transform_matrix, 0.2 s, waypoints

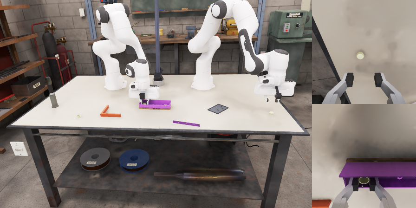R 427 -43 37, 0 0 -100, 7 100 0, 19. L 504 724 94, 0 0 -100, -7 -100 0, 40. Camera 1770 240 674, -89 -14 -43, -13 99 -5
right matrix: -0.998 0.067 0.000 0.427 0.067 0.998 -0.003 -0.043 0.000 -0.003 -1.000 0.037; gripper: 0.019
left matrix: 0.998 -0.069 -0.001 0.504 -0.069 -0.998 -0.001 0.724 -0.001 0.001 -1.000 0.094; gripper: 0.040

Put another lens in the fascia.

right matrix: -0.998 0.068 0.000 0.427 0.068 0.998 -0.003 -0.043 0.000 -0.003 -1.000 0.035; gripper: 0.000
left matrix: 0.998 -0.069 -0.002 0.504 -0.069 -0.998 0.005 0.724 -0.002 -0.005 -1.000 0.095
